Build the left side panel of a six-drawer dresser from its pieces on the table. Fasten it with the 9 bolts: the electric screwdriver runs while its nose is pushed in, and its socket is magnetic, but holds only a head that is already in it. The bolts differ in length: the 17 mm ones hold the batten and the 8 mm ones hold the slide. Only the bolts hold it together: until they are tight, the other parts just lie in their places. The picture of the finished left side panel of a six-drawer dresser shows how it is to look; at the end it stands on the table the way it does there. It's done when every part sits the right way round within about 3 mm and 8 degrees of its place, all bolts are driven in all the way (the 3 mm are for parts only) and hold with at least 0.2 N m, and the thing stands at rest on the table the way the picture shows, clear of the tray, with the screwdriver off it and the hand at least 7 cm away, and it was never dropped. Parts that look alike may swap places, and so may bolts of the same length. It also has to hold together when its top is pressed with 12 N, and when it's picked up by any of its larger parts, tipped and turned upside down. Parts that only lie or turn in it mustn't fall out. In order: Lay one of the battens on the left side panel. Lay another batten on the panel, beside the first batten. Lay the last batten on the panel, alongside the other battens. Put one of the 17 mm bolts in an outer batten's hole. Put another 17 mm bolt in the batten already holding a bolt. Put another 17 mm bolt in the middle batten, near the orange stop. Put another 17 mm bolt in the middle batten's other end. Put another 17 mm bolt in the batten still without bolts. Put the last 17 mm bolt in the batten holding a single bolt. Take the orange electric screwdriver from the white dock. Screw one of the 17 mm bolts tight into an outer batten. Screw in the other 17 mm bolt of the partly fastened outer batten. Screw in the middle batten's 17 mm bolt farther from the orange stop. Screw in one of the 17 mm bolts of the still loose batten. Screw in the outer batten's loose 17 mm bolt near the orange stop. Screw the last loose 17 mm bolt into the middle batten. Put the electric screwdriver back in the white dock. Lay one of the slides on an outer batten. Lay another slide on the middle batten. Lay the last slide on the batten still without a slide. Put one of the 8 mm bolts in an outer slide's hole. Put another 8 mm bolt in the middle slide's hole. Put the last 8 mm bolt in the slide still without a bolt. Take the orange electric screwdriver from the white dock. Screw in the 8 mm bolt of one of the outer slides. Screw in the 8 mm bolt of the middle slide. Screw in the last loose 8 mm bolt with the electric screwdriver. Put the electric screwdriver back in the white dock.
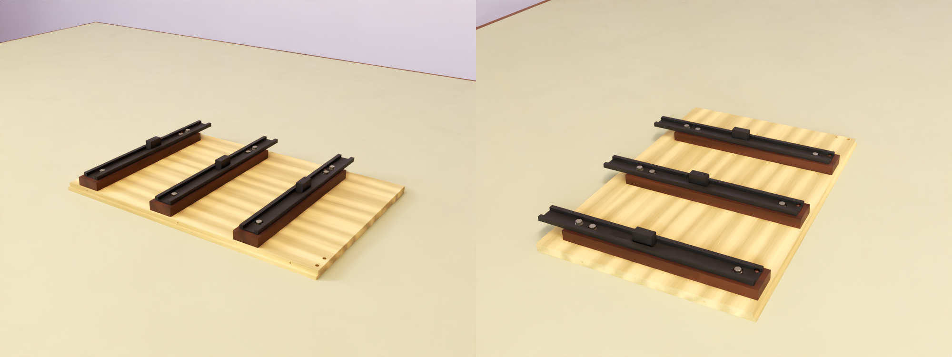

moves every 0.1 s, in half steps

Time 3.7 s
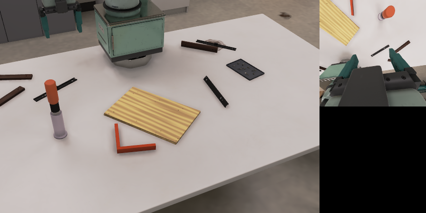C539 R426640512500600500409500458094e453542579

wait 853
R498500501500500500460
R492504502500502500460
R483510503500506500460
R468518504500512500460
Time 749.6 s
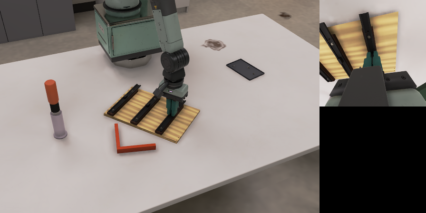C539 R518716505500600500588500453008e495585535

R502502495498500501508
R503502496
R505500497
R504500500
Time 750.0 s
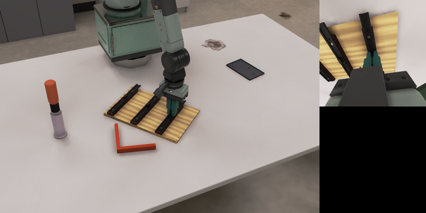C539 R518716505499600500588501453008e496585536

hold
R503500501
R500500500
hold
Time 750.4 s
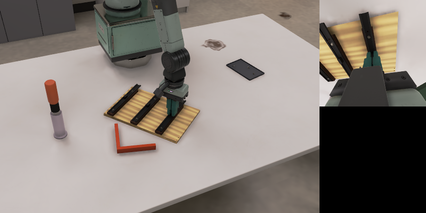C539 R518716505500600500588500453008e496585536

hold
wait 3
R500502500500500500522
hold
hold
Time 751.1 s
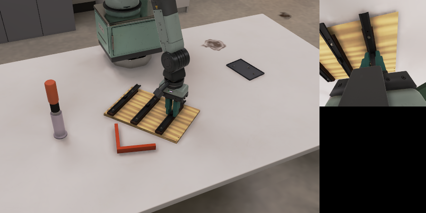C539 R518716505500600500588500453026e496585536

hold
hold
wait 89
R500496500
R498492501
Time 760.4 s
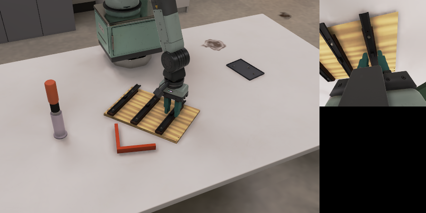C539 R518715505500600500588500453030e496585536

R502486503500504500500
R509480509498510501500
R518474515495520503500
R526470522492530507500
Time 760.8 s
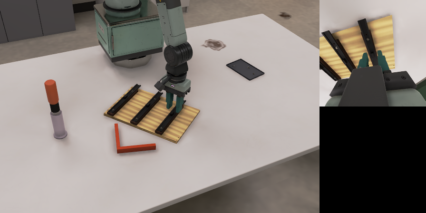C539 R520711507498600497582500443030e498581539

R538472531490540510504
R547476540488550511500
R553482546487556514500
R553486551488558516500
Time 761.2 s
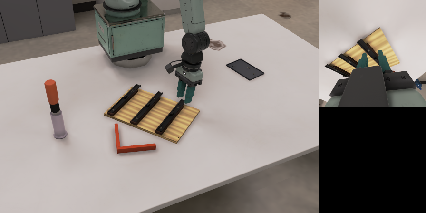C539 R530706516487599491556500417034e516577554

R556490551489558517500
R555494550493560520500
R559494549496560521500
R556492547497560520500
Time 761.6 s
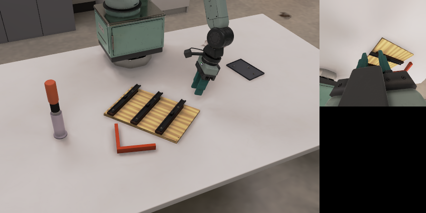C539 R542704527470595496515500401034e533582570

R554492548499558519500e550544541
R557496549500558521500
R558500550502560520500
R558500550506560519500
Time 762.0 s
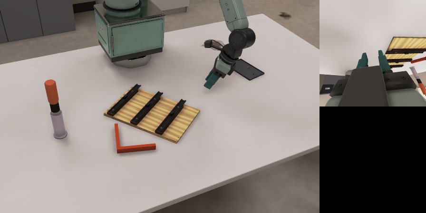C539 R554703537458590512471500404034e543592577

R558500550508560518500
R559500549510560517500
R557498549513558516500
R559498549515560515500
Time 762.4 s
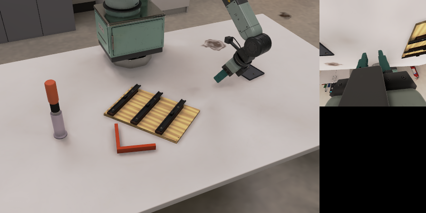C539 R567703549458582538433500426034e546605574

R558500548514560513500
R557502546515560510500
R559504545518562508500
R558504543520560507500
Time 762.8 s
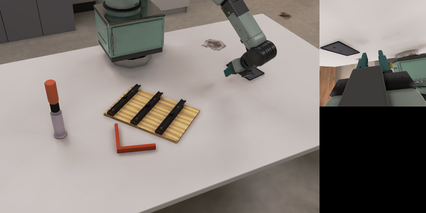C539 R580703559474573563407500462034e545614568

R557504541521560504500
R558506543520560503500
R558508543519562501500e493494492
R558508543520562498500
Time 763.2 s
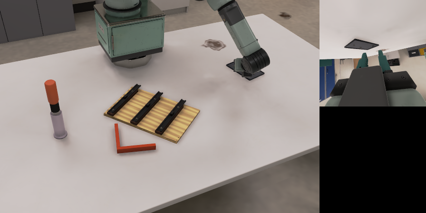C539 R592705568504562578400500506034e544617565

R557510541519560497500
R557510541519560494500
R554514539517558493500
R549518539514554492500
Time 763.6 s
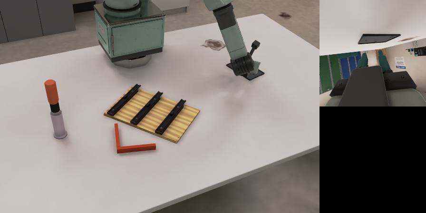C539 R604707577540550577411499546034e542613563

R541520532511546491500e498496497
R530520525508536493500
R518518515504522495500
R509512509503512496500
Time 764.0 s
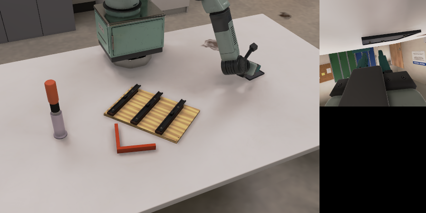C539 R610711582558544568424500565034e542614562

R504508503
R501504502500502500500
hold
hold
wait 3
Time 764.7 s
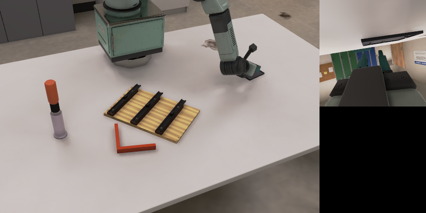C539 R610712582559544567425500566034e542614562

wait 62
R500500500500500500495
R502502499
R502506499500498500500
R504510503500494500495
R505512504500494500500
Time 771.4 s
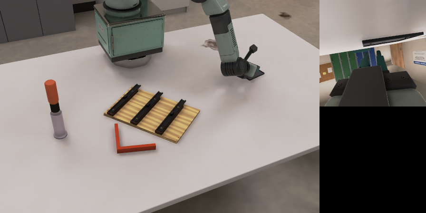C539 R611713582558544569424500565024e542616562

R506512503500494500495
R504514503500494500500
R503516501500496500495
R503514501
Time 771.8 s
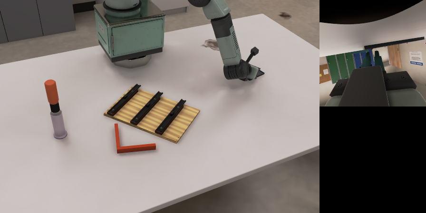C539 R612716583555544571421500561014e543620563

R500512500500500500497
R500510500
R499508498
R500506500
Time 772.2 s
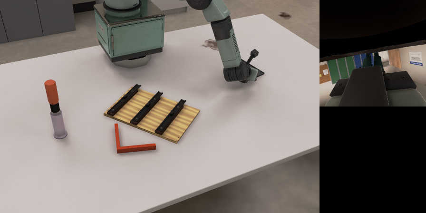C539 R612718583555544571421500561011e543622563

hold
R500502500
R500502500500500500497
hold
hold
